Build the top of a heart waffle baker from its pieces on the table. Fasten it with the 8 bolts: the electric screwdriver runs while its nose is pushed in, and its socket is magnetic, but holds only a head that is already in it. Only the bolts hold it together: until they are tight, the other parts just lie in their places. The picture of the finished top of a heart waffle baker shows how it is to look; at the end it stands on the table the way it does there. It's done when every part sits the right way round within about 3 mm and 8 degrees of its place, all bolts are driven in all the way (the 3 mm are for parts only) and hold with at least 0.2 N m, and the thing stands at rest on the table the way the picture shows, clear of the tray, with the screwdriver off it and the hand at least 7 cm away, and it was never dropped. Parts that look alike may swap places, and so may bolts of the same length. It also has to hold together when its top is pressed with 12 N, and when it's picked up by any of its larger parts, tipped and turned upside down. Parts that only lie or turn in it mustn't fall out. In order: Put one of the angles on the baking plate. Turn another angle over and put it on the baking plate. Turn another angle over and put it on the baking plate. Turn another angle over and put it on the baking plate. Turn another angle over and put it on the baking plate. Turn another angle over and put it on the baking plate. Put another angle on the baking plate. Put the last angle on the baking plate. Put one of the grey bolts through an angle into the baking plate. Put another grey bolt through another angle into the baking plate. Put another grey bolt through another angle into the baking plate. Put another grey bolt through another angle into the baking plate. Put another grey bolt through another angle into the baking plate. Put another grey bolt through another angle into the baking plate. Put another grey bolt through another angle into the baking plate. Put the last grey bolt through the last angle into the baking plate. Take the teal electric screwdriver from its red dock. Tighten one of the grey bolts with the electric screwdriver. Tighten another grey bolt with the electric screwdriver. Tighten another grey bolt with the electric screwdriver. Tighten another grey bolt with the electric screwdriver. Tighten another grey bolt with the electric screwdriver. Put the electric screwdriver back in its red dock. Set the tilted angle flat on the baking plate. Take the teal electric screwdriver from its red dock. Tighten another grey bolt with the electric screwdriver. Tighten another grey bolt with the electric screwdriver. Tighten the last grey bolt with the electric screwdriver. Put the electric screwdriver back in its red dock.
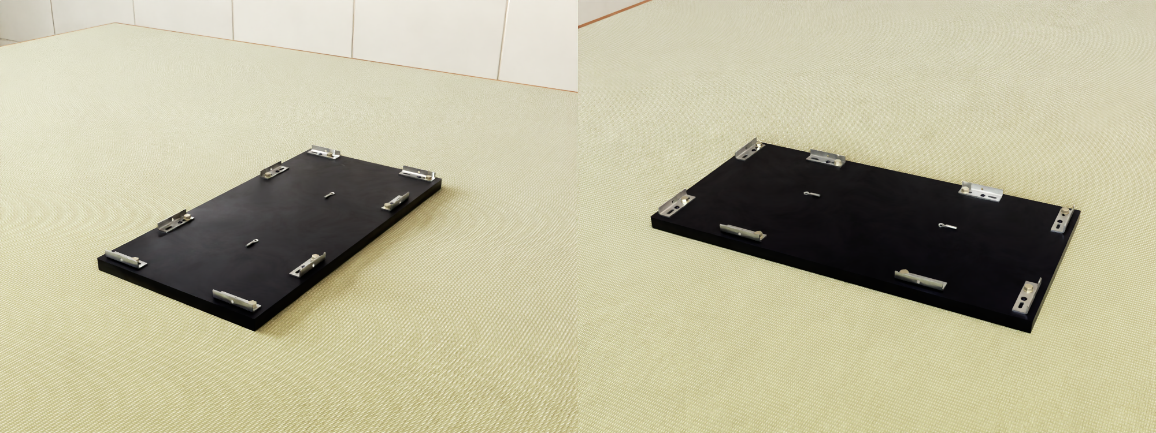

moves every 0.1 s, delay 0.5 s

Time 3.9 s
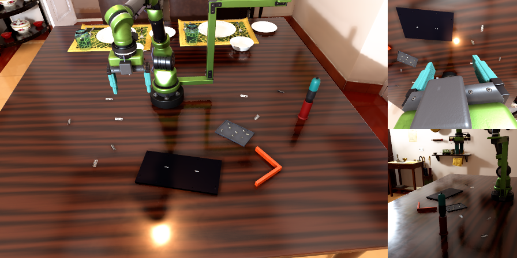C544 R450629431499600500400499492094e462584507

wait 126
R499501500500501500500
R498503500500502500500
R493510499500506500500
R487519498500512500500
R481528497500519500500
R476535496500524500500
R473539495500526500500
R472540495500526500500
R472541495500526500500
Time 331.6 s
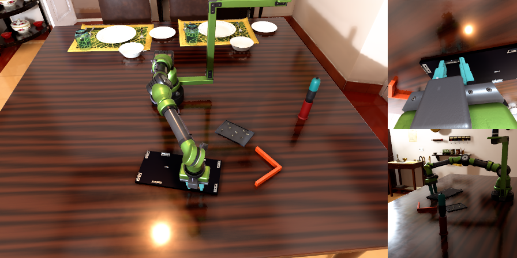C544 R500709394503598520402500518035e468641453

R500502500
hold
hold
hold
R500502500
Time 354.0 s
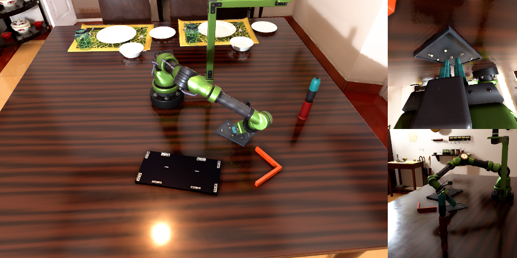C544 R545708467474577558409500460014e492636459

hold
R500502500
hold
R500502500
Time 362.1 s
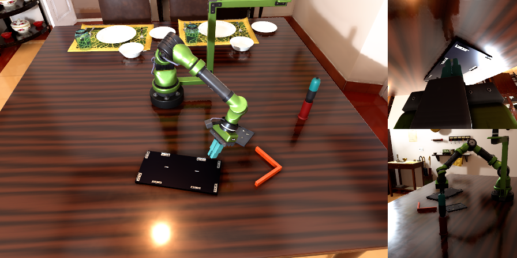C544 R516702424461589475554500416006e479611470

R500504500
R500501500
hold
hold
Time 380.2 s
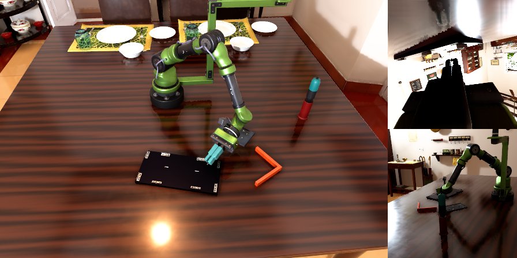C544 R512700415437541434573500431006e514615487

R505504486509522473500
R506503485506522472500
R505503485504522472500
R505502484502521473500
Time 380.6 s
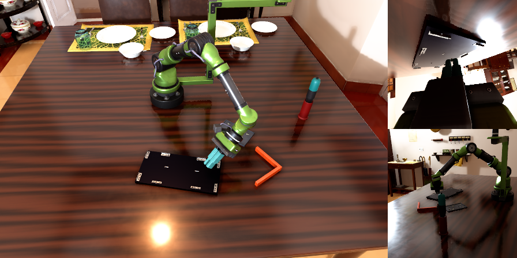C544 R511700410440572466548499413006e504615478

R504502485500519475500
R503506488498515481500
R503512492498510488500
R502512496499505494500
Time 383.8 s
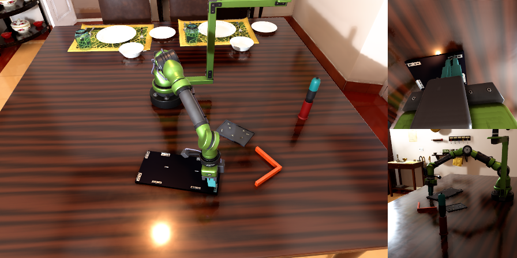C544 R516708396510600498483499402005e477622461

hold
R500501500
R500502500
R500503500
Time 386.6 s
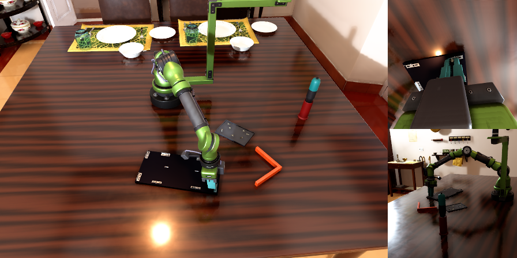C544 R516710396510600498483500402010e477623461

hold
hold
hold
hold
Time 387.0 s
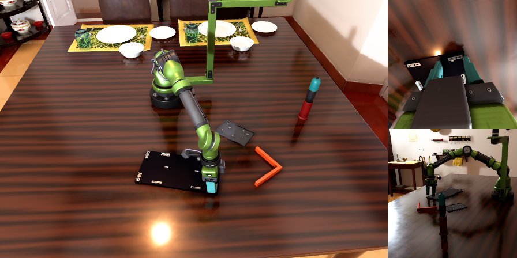C544 R516709396510600498483499402053e477622461

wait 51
R500497500
R500494501500500500495
R501489503500499501500
R503486507501499502500
R508488518501497506495
R513495529501495510500
R518499537502494514495
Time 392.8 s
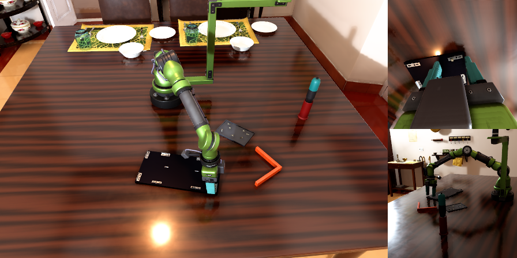C544 R516708396510600498483499402060e477622461

R522500541502494516500
R524500543501493516495
R523500544501493517500
R524500544501493517495
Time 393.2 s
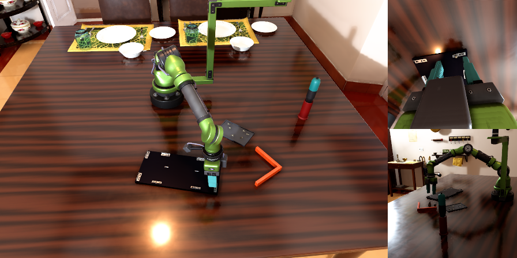C544 R517703400505600499485499401051e479618464

R525499545500493517500
R524499545500493517495
R523498544499492517500
R522498541499493516494
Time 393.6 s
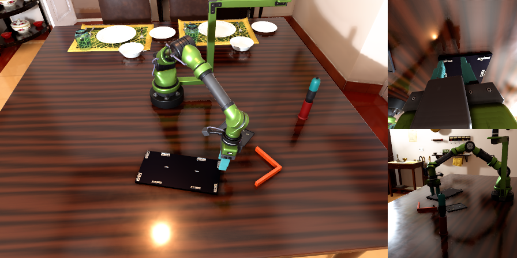C544 R527703417483599500495499400041e492613472

R521500539499494515500
R516504531499495512500
R511508522499496508500
R506509512499498504500
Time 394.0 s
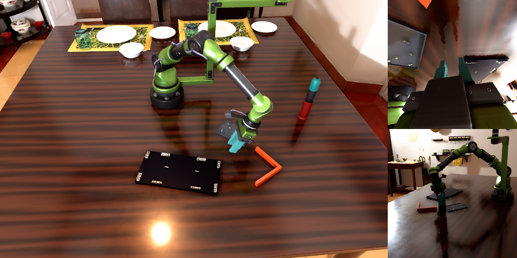C544 R538702437458591497506499400031e507614481

R503508504
R502505500
hold
hold
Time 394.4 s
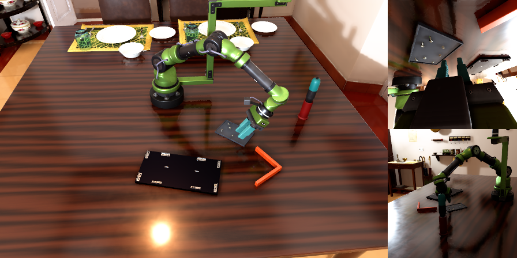C544 R546702454440579490516500401025e520619491

hold
hold
hold
hold
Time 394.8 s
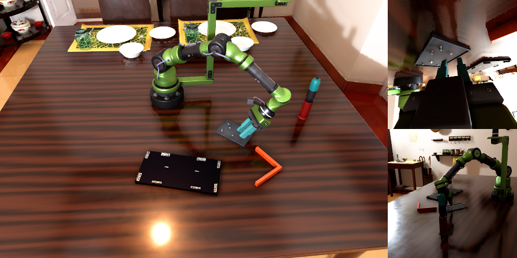C544 R548706457437577488518499402025e523623492

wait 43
R500501500500500501495
hold
R500502501500502500500
R500503501500503500495
R500503500500502500495
R500504500500501500496
R500505500
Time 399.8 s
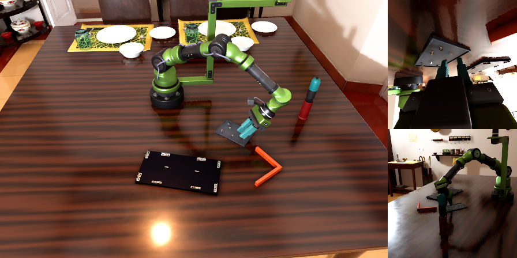C544 R548706457437576488518499402025e524623492

R500505500
R500504500
R500503500
R500503500
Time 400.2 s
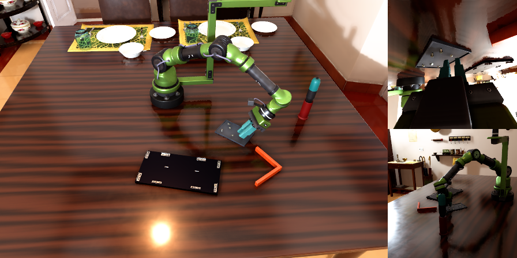C544 R548707457436576490515499401015e524624492

R500503500
R500503500
R500503500
R500504500
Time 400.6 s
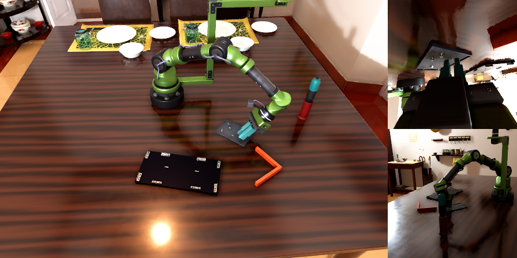C544 R548709457436576490515499401013e525625491

hold
R500503500
hold
hold
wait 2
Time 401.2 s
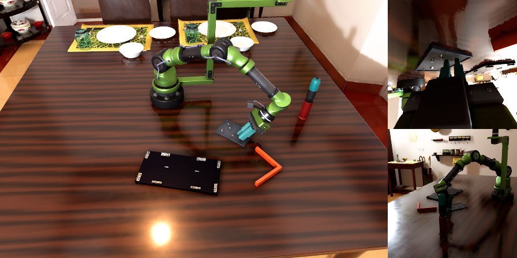C544 R548710457436576490515500401013e525626491

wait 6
Re506499510
hold
R500502501
R500501500
hold
R500501500500500499496
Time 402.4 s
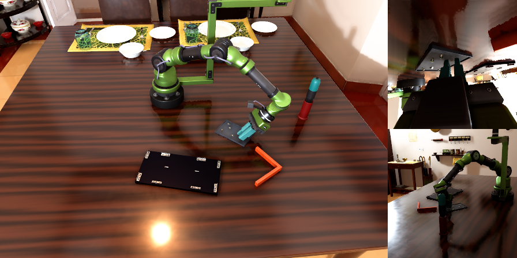C544 R548710457436576490515500401013e525626491

hold
hold
hold
hold
R500501500500500500497
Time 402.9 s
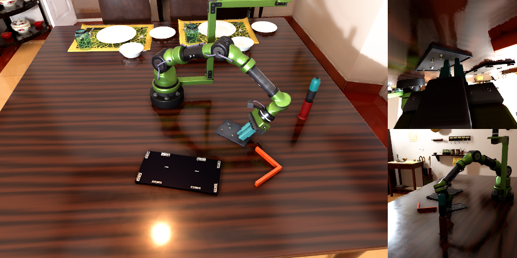C544 R548710457436576490515500401013e526626494

hold
hold
hold
hold
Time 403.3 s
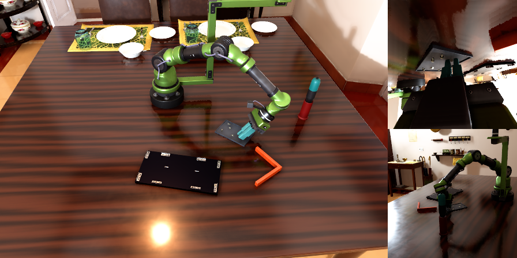C544 R548710457436577490515500401008e526625494

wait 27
R500500500
R500497499
R499492498
R496484496500499500500e493490498
R491481491500496500500
R484483483500492500500
R477488475500487501500
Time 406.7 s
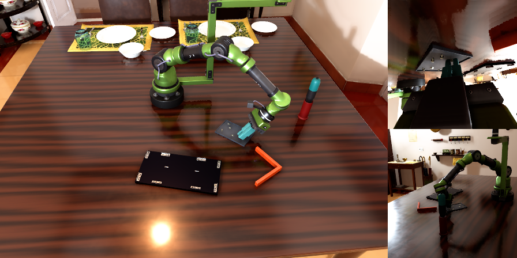C544 R548710457436577490515500401006e526625494

R472494467500484500500
R468498463500482500500
R466499462500481500500
R466499463500481500500
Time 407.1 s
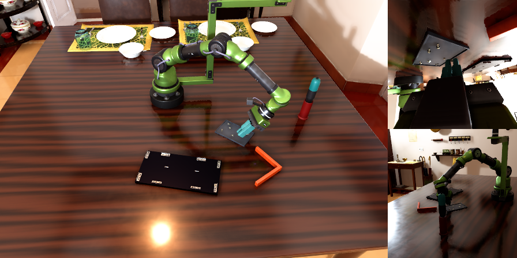C544 R547705456437577489516500401006e523621493

R466500464500481500500
R467502464499482500500
R470503466499483500500
R475506472500485500500
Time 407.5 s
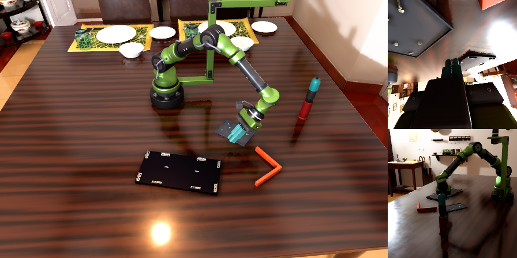C544 R534701441441577474540500408006e515612491

R482511481500490500500
R489514490500494500500
R496511496
R500506499
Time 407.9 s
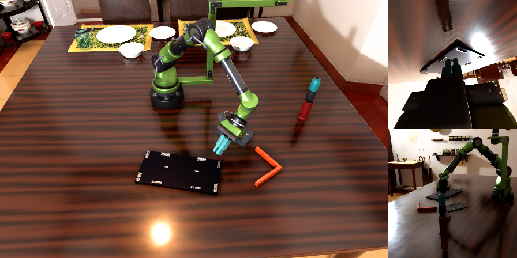C544 R519701425451576458565500424006e505605488

R501502499
hold
hold
hold
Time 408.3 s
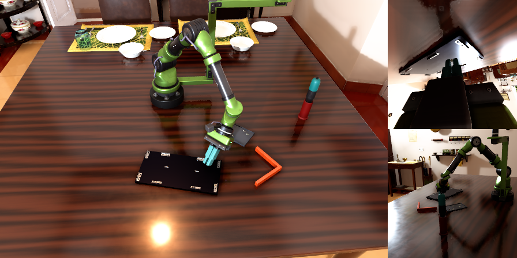C544 R511705416458576451576500435006e500605485

hold
R501500500
R502501500
hold
R501501499
R500502499
hold
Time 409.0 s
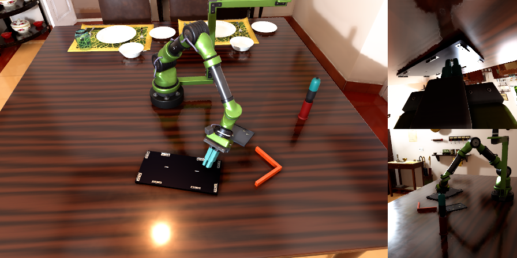C544 R511707416459576451577500436006e501606484

R499502500
R500502500
R500503500
hold
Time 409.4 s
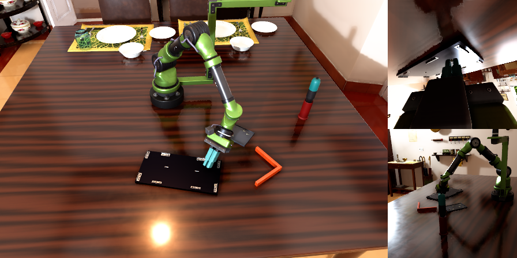C544 R511708415459576451577500436006e501606484

R500500500
hold
hold
hold
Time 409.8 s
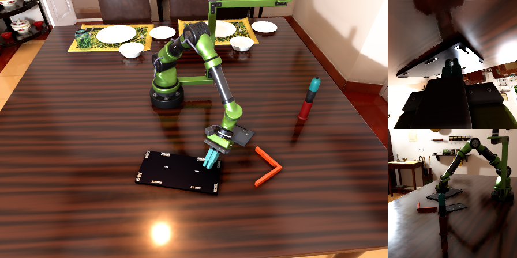C544 R511708415459576450577500436006e501607484

hold
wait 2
R500500500500500500519
hold
hold
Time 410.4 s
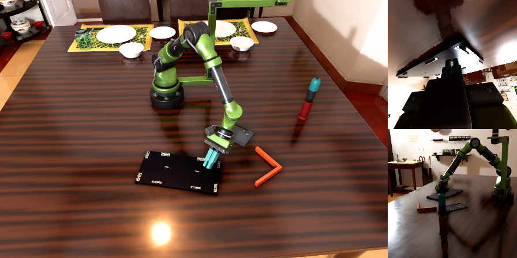C544 R511708415459576451577500436006e501607484

hold
hold
hold
hold
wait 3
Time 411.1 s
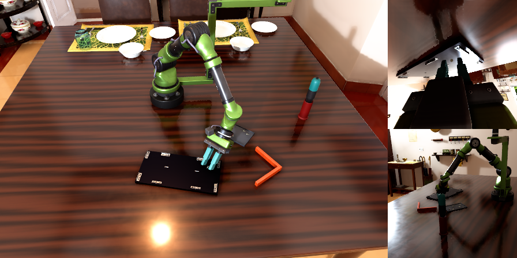C544 R511708415459577451577500436025e501607484

hold
hold
hold
hold
hold
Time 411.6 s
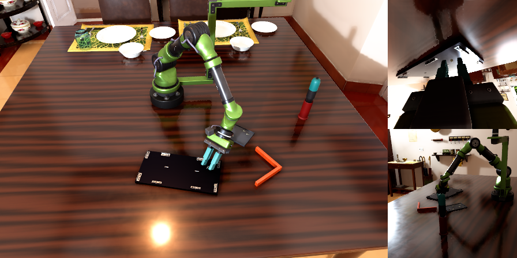C544 R511708415459576451577500436025e501607484

hold
hold
hold
hold
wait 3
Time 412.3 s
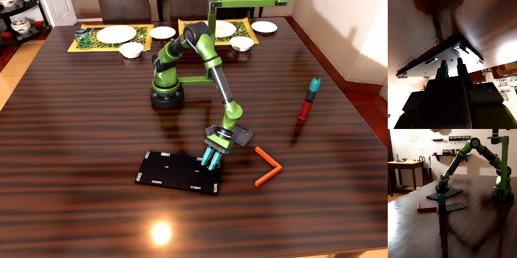C544 R511708415459576451577500436025e501607484

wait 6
R500498500
R500496500
R500492500499500501500
R500489500497500503500
R500490500492499506500
R499492500487498511500
R499494500483498514500
R499495501480498516500
R501496501482497514500
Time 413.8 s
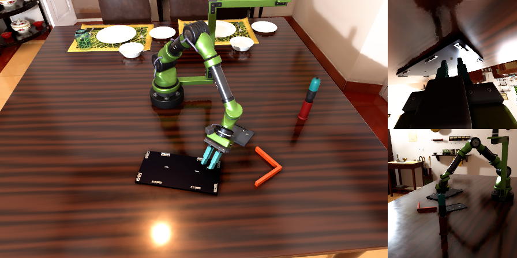C544 R511706415458576450577500436025e501606485

R502498501486498510500
R500501501492499506500
R500504501497499503500
R499504500499500501500
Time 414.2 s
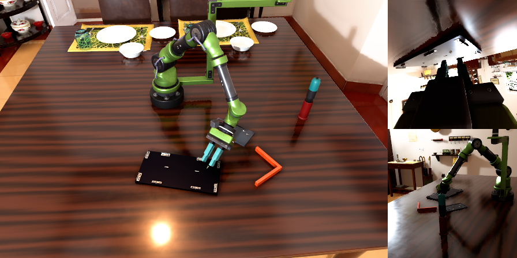C544 R511702415449559437578500438025e509608490

hold
hold
hold
hold
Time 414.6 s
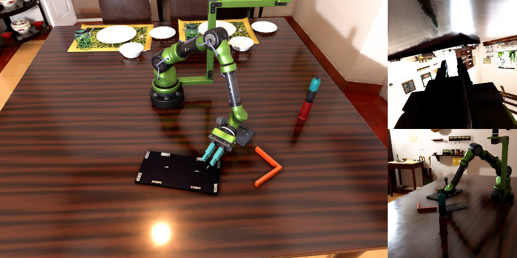C544 R511702416444535425580500440025e520616494

hold
hold
hold
hold
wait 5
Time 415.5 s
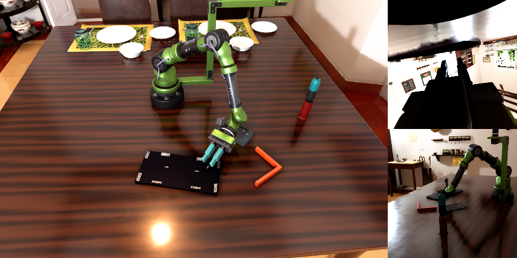C544 R511703416444534425580500440025e520617493

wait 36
R500500500500500500495
R500502500
R501503500500499500500
R501504500500498500500
R501504500500498500495
R500504500
R500504500
R500504500
R500503500
R500503500
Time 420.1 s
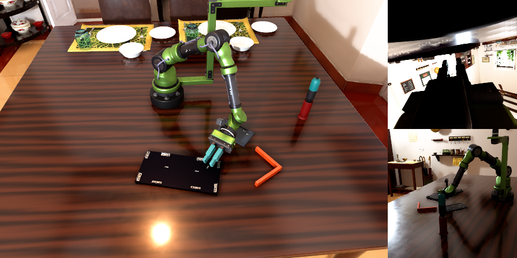C544 R511703416445534424581500441020e521618493

R500503500500500500503
R500503500
R500503500
R500502500
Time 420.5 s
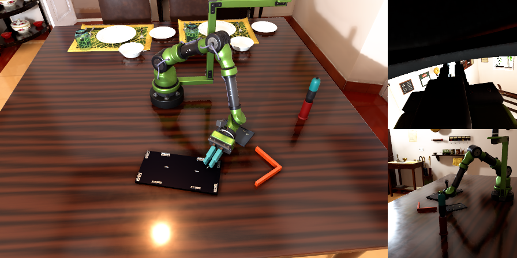C544 R512705416446534423581500442015e521619493

R500502500500500500495
R500503500
R500504501
R500503501
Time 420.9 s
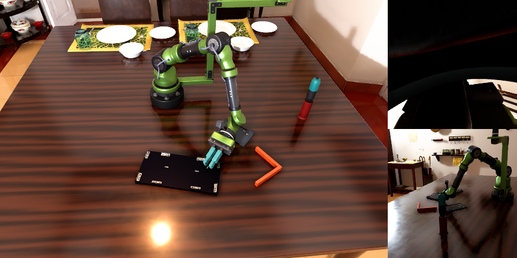C544 R512707416446534423581500442015e522620493

hold
hold
hold
hold
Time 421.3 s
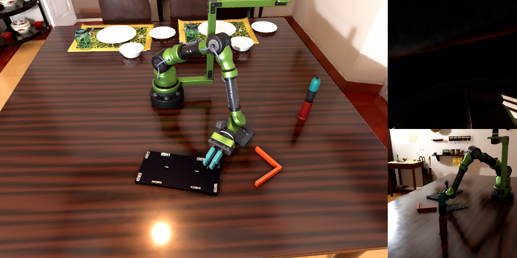C544 R512707415445534423581500442018e522620493

hold
hold
hold
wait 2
Re510504512
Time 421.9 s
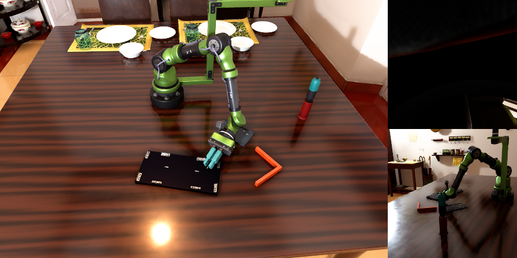C544 R512707416445533423581500442013e522621493

hold
R501502501
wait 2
R500501500501500500496
hold
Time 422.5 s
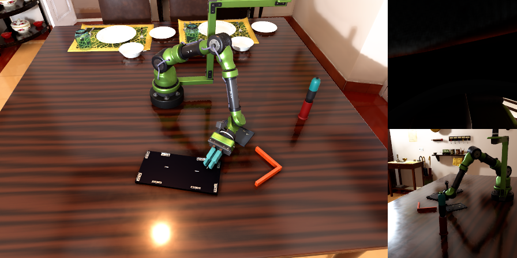C544 R511707415445533423581500442013e524621495

hold
hold
R499501501500500500497
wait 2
R499502500
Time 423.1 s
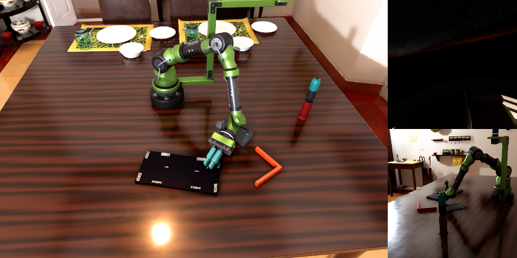C544 R512707416445534423581500442013e525621496

hold
hold
hold
hold
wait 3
